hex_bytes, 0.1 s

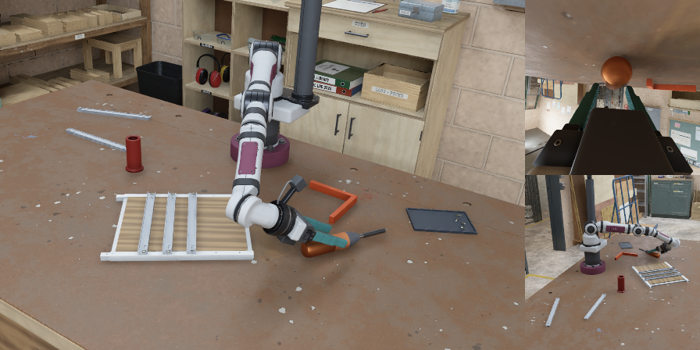R 190 650 998, 79 46 40, -45 0 89, 50. Camera 690, 3 46 89, 100 -6 0

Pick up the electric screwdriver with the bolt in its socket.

8407FF81D80080080060F
